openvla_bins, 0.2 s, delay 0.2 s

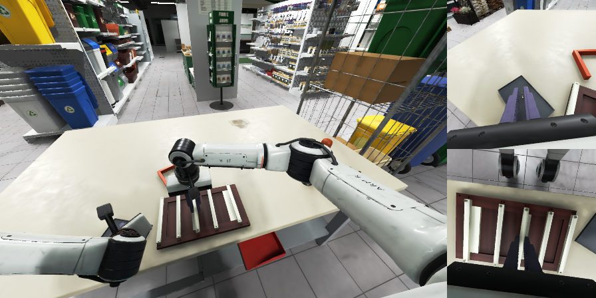R -103 214 548, 0 79 62, -97 15 -19, 12. L -329 256 473, -58 24 78, 63 -47 62, 13. Base. Head -16 38. Camera 540, 0 -79 -61

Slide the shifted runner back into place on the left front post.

128 129 130 128 128 128 0 128 128 128 128 128 128 26 128 128 128 128 128
